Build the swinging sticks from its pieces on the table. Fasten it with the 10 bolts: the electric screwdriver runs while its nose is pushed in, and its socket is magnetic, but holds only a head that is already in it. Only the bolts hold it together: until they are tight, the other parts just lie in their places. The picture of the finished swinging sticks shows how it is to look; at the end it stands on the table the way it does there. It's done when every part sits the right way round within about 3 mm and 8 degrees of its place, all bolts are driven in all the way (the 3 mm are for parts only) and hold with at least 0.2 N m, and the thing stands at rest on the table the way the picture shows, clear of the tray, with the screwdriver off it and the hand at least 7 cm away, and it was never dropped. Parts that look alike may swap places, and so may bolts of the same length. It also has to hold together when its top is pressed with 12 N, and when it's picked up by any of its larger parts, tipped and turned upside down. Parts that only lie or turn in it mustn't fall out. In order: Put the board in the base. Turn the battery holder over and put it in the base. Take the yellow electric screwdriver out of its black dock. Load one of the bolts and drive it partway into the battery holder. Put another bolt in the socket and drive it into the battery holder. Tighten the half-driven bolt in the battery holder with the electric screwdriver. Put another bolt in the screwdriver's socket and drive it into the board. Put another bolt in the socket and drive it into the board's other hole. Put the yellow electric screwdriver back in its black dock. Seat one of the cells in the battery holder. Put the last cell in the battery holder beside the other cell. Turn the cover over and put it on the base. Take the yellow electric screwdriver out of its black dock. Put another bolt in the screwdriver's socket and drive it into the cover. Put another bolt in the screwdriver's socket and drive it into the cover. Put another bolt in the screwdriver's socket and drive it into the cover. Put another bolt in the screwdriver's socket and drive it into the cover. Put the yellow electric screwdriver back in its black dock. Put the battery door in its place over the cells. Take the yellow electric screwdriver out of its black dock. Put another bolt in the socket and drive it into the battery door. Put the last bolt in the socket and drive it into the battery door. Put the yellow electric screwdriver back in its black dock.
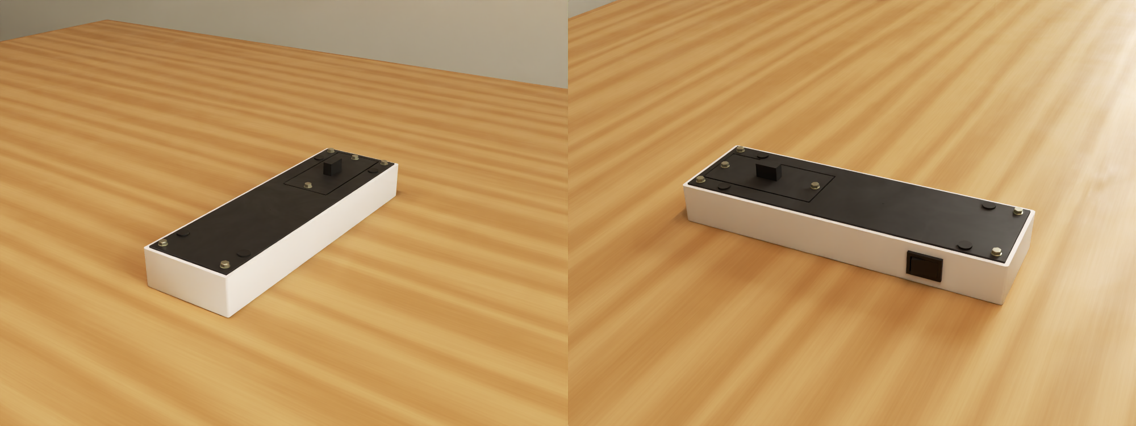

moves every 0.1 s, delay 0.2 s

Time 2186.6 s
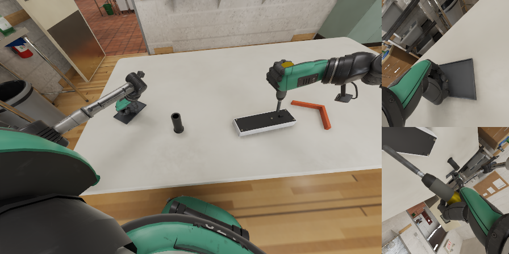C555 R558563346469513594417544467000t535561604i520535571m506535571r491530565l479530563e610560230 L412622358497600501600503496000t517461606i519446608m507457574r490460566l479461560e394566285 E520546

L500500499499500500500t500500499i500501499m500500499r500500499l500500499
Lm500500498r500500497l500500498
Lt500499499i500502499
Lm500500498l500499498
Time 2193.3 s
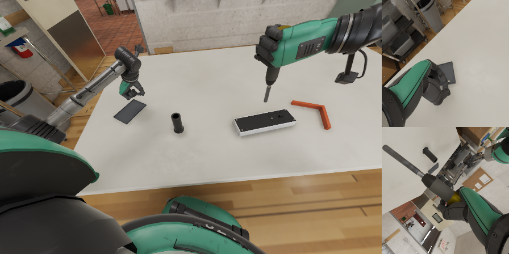C555 R539540339460512591415533458000t535561604i520535571m506535571r491530565l479530563e609554237 L429603368522597512596481477000t517461606i519448608m507456570r490460563l478460557e394564287 E520546

R469461489498496505500 L527482507509510486500
R469460489498496506500 L527483504509510486500
R469461489498496506500 L526483502509510486500
R469460489498496506500 L527484501508511486500
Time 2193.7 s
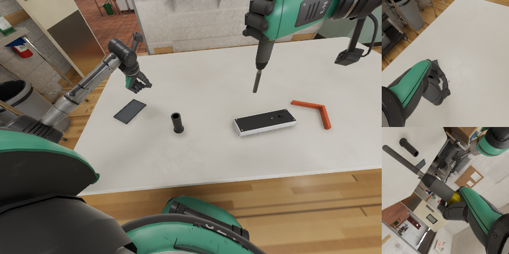C555 R524523334453511588416523452000t535561604i520535571m506535571r491530565l479530563e606549245 L442594372544588519585466459000t517461606i519448608m507456570r490460563l478460557e393563286 E520546

R469460489497496506500 L527486499508511486500
R470461489497496506500 L526486498508510486500
R472465490498496505500i501509485 L525486495509510486500
R476470492499497504500 L525486494509510485500
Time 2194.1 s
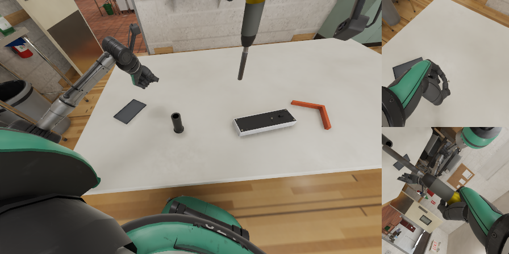C555 R513509331448510585417516447000t535561604i520535571m506535571r491530565l479530563e602543253 L453588373560577520572458445000t517461606i519448608m507456570r490460563l478460557e392565283 E520546

R483479494499498503500l499509485 L526487491508511485500
R489487496499498502500 L525488490508510486500
R495494498 L525488488508510486500
L525489486509510486500
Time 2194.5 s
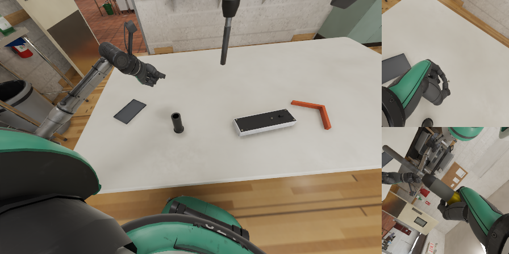C555 R501495327443508582418508443000t535561604i520535571m506535571r491530565l479530563e597537259 L465582371579559518552452429000t517461606i519448608m507456570r490460563l478460557e391568279 E520546

Rr499513488 L525489484509511486500
L524490482508511486500e501512485
Rm499510485 L523490481508510486500
Rr498513488 L523491479508510486500
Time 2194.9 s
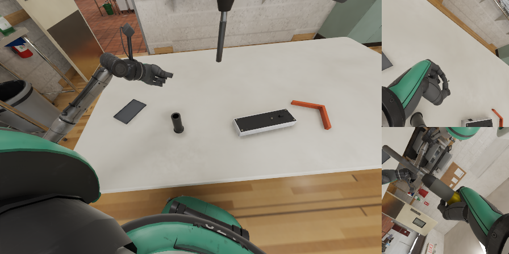C555 R500494326442508581419507442000t535561604i520535571m506535570r491530565l478529563e596536260 L476577365591541511531453417000t517461606i519448607m507456570r490460563l478460557e392573273 E520546

L523491476508510486500
L523491475508511486500
L523492473508511486500
L523492471509510486500
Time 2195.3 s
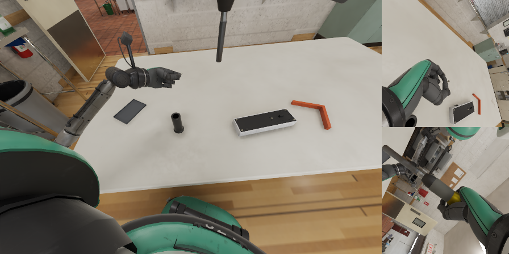C555 R500494327442508581419507442000t535561604i520535571m505535571r491530565l478529563e596536260 L484573358597524503513458410000t517461606i519448607m507456570r490460563l478460557e393579267 E520546

L523493469509510486500
L522493467508511486500
Rl500510485 L522494465508511486500
L522494463508511486500
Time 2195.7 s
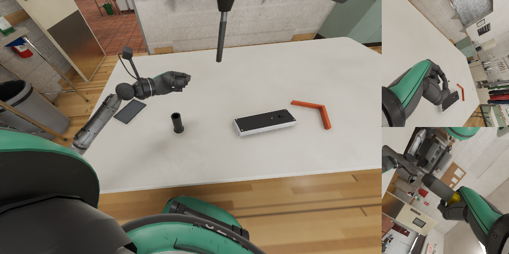C555 R500494327442508581419507442000t535561604i520535571m505535571r491530565l478529563e596536260 L493569346599506491493468405000t517461606i519448607m507456570r490460563l478460557e397585260 E520546

L522494461508510486500
L521494461508510486500
L519495462508510487500
Rm500510484 L517496466507509489500
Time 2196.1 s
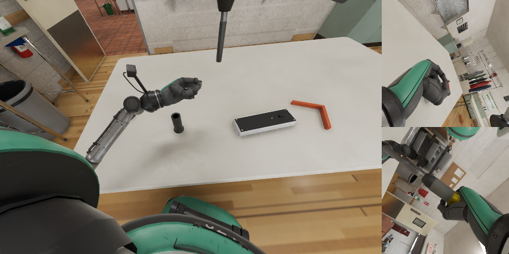C555 R500494327442508581419507442000t535561604i520535571m505535571r491530565l479530563e596536260 L503565329596487474472484405000t517461606i519448607m507456570r490460563l478460557e404592251 E520546

L512497475505506492500
L507498484503504495500
L503499492
L501500497501501499500
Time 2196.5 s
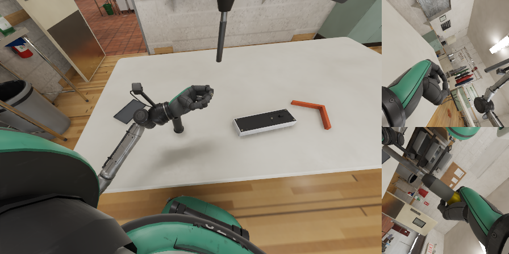C555 R500494327442508581419507442000t535561604i520535571m505535571r491530565l479530563e596536260 L510563315589475462460498408000t517461606i519448607m507456570r490460563l478460557e414598242 E520546

hold
hold
hold
hold
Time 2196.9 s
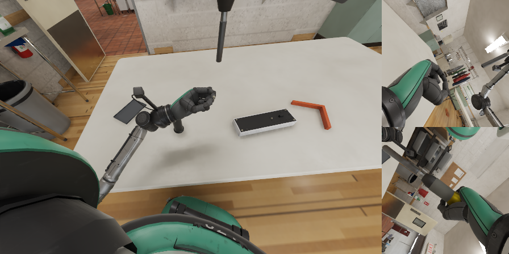C555 R500494327442508581419507442000t535561604i520535571m505535571r491530565l479530563e596536260 L511563313588474460458500409000t517461606i519448607m507456570r490460563l478460557e415599241 E520546

hold
hold
hold
hold
Rr499513488
hold
hold
hold
hold
hold
hold
Rr498513488
hold
Ri502509485
Rl499509485
hold
hold
hold
hold
hold
hold
hold
hold
Ri501509485
Rl500510485
hold
hold
hold
hold
hold
hold
hold
hold
hold
Ri501509486
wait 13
Ri501509485
hold
R500504499500499500500 L500499499501500500500
R499510499500497500500 L500499499502500499500
R498521499499495500500
R498530499499492499500 L501500500502500498500
R497537499499491499500
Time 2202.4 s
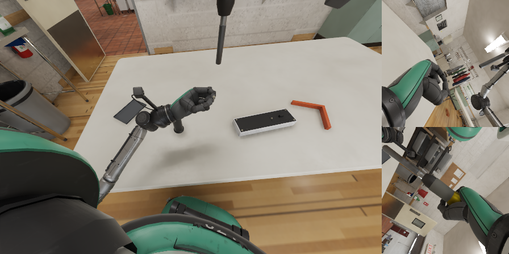C555 R500496326441507580420507441000t535561604i520535571m505535571r491531566l479530563e596538259 L510563313588474459458502409000t517461606i519448607m507456570r490460563l478460557e416599241 E520546

R497538499499491500500l499509485 L500500500502500499500
R497532499499493500500
R498525499500495499500
R498515499500497499500
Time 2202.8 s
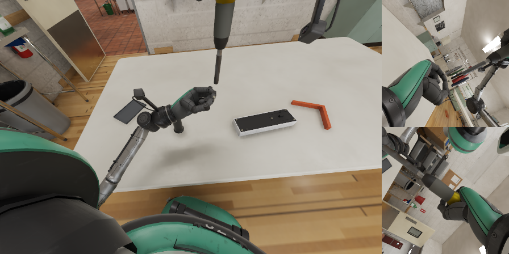C555 R498509326432508573427507432000t535561604i520535571m505535571r491531566l478530563e595548258 L511563313587473459458504409000t517461606i519448607m507456570r490460563l478460557e417599240 E520546

R499508500
R500502500 L500499500
hold
hold
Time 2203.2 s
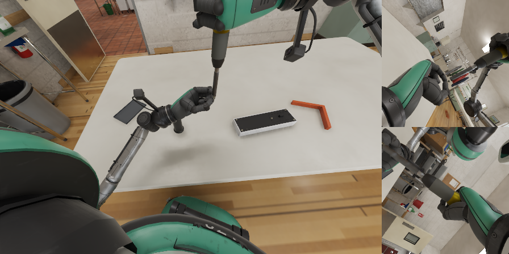C555 R498517326429507570431507428000t535561604i520535571m505535571r491531565l478530563e594553257 L511563313587474459458505409000t517461606i519448607m507456570r490460563l478460557e418600240 E520546

hold
hold
Rl500510485
Ri502508485
hold
hold
hold
hold
hold
hold
hold
hold
hold
Ri501508485
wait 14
Rr499513487
hold
hold
hold
hold
Ri501508485
hold
hold
Rr498513488
hold
Rl499509485
hold
hold
hold
hold
hold
hold
hold
hold
hold
Rl500510485
hold
hold
hold
hold
hold
hold
R499500498
hold
R499501498
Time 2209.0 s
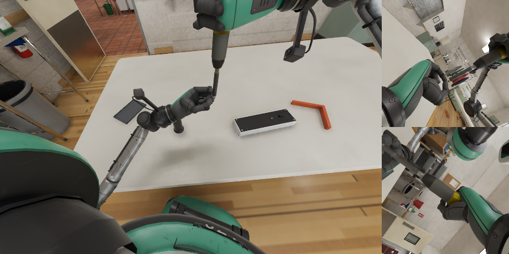C555 R498517326429508570431507428000t535561604i520535571m505535571r491530565l479530563e594553257 L511563313587474459458505409000t517461606i519448607m507456570r490460563l478460557e417600240 E520546

hold
R500501499
hold
hold
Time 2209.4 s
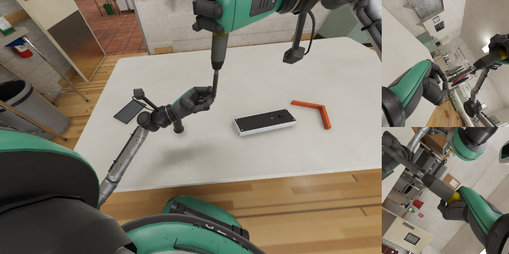C555 R497518325429508570431507428000t535561604i520535571m505535571r491530565l479530563e594554257 L511563313587474459458505409000t517461606i519448607m507456570r490460563l478460557e417600241 E520546

R500500500 Lt501499500
R500501500
hold
R499500499
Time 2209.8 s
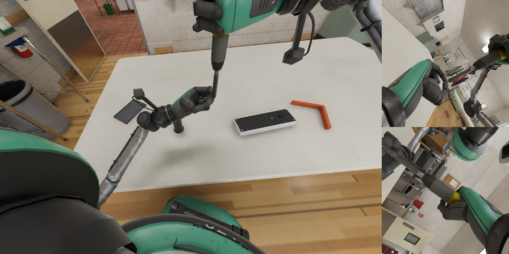C555 R498518325429507570431507428000t535561604i520535571m505535571r491530565l479530563e594554257 L511563313587474459459505409000t517461606i519448607m507456570r490460563l478460557e417600241 E520546

R500500499 Lt500499500
R500500499
hold
R500500499
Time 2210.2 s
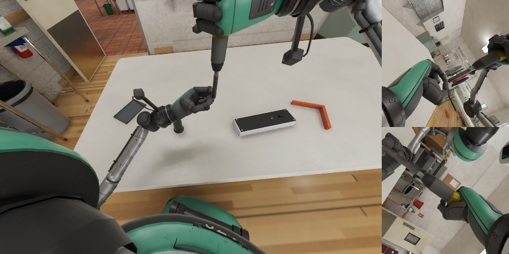C555 R498519325429508570431507428000t535561604i520535571m505535571r491530565l479530563e594554257 L511563313587474459458505409000t518461606i519448608m507456570r490460563l478460557e417600240 E520546

hold
hold
hold
hold
R500499500
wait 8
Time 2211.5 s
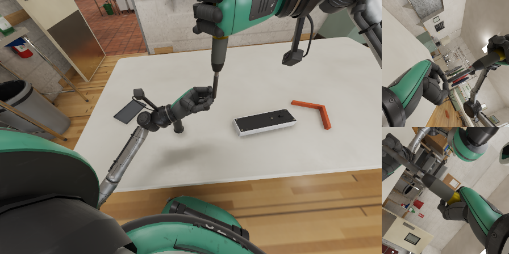C555 R498519325429508570431507428000t535562604i519535571m505535570r491530565l479530563e594554257 L511563313587474459458505409000t518461606i519448608m506456570r490460563l478460557e418600240 E520546

hold
Ri500508484
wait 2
Rt499503498
Rt499504498 Lm499500501
Ri501508485
Rt499505498 Lr500500501
Rt499505497
Rt499506497 Lm500500501l501501501
Rt499504498
hold
Rt499504497i502508485
R500496499t499505497
R500493499t499504497
R500489499t499503498
R500488500l499509485 Li500501500
R500489500t499503499 Lm500500501
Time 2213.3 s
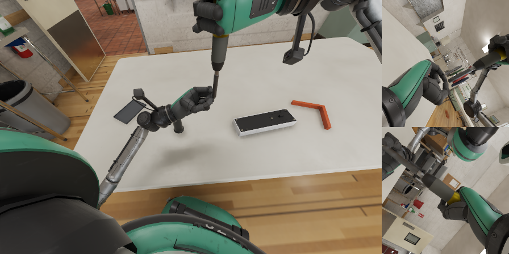C555 R498518325429508570431507428000t535562603i520535571m505535570r491530565l479530563e594554257 L511563313587473459459505409000t518461606i519448608m506456571r490460564l479461558e417600240 E520546

R500493500 Lr500500501
R500496499t499503499
hold
hold
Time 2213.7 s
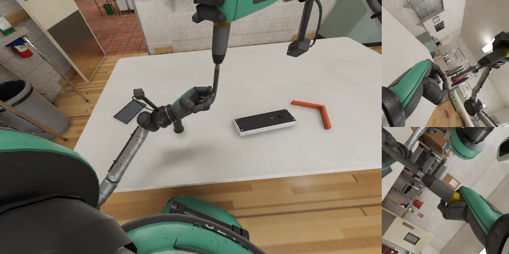C555 R498514325429508570431507428000t535562604i520535571m505535570r491530565l478529563e594551258 L511563313587474459459505409000t518461606i519448608m506456572r490460564l479461558e418600240 E520546

hold
L500500500
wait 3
Ri501508485l500510485
hold
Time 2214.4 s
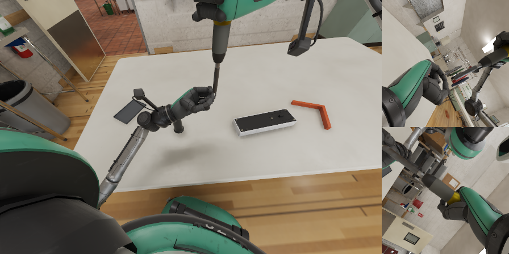C555 R498514325429508570431507428000t535562604i520535571m505535570r491530565l478529563e594551258 L511563314587474459458505409000t518461606i519448608m506456572r490460564l479461558e418600241 E520546

hold
hold
Rr499513489
Rm499510485
hold
hold
Rr498513488
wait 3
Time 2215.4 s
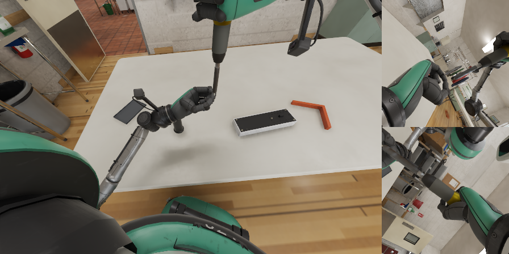C555 R498514325429508570431507428000t535562604i520535571m505535571r491531566l479530563e594551258 L511563314587474459459505409000t518461606i519448608m506456572r490460564l479461558e418600241 E520546

hold
hold
hold
Rm500510484
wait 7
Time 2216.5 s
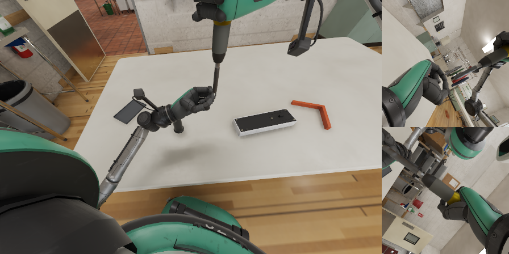C555 R498514325429508570431507428000t535562604i520535571m505535571r491531566l479530563e594551258 L511563314587474459458505409000t518461606i519448608m506456572r490460564l479461558e418600241 E520546

hold
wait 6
Rr499512487
hold
hold
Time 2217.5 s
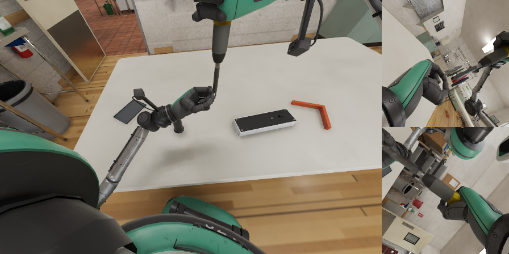C555 R498514325429508570431507428000t535562604i520535571m505535571r491531566l479530563e594551258 L511563314587474459459505409000t518461606i519448608m506456572r490460564l479461558e418600241 E520546

hold
hold
Rr498513488
hold
Ri501509485
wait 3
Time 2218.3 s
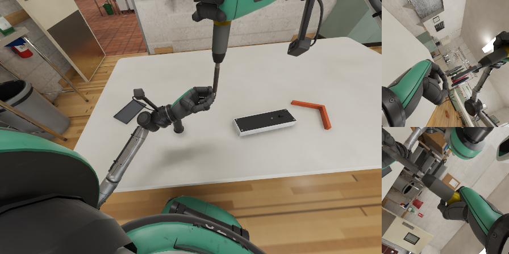C555 R498514325429508570431507428000t535562604i520535571m505535570r491530565l479530563e594551258 L511563314587474459458505409000t518461606i519448608m506456572r490460564l479461558e418600241 E520546

hold
Rl499509485
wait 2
Rt499504498
Rt499504497
R500499500t499505497 L499500500t500496498i501504498
R502498500t498506496 L495499501t501490494i502509494m500500498r500499498l500499499
R506497501499502500500 L490499504t501490494i502509494r500500498l500500499
R515496503500504500500t498506496 L485499508t501495497i501503497m500500499r500500499
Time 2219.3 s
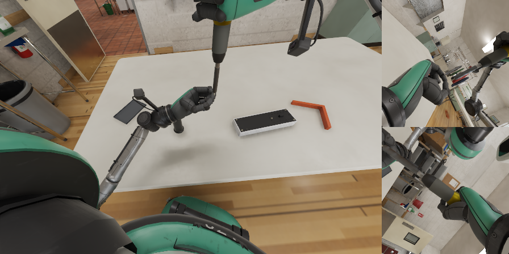C555 R498514325429508570431507428000t535562603i519535571m505535570r491530565l478529563e594551258 L511563314587474459458505409000t518460606i519449608m506456572r490460564l479461558e418600241 E520546

R526496506500506499500t499504498 L484498514t500501499i500496500m500500502r500500502l500500502
R537497510500508499500t499503499 L487494522t500507501i499490501l500500502
R544499512499510500500 L495491529m500500503
R548500513499511500500l500510485 L506490535r500500502l500500501
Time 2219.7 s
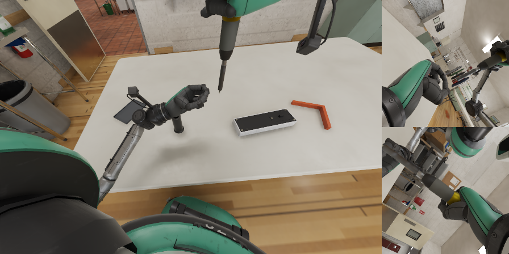C555 R503513327432507573427507432000t535563603i519536571m505535570r491530565l478530563e597551256 L505563317587474459459505409000t518459605i520449606m506456571r491460563l479461557e416599242 E520546

R549503513499511500500t499504497i502508485 L515489539t500503500i499497500
R548507513500511499500t499505497 L519489541t500504500i499496500m500500501
R546515512500511499500t499504498 L518490541t500504500i499496500
R545519512500511500500t499503499 L512492538t499505501i499496500
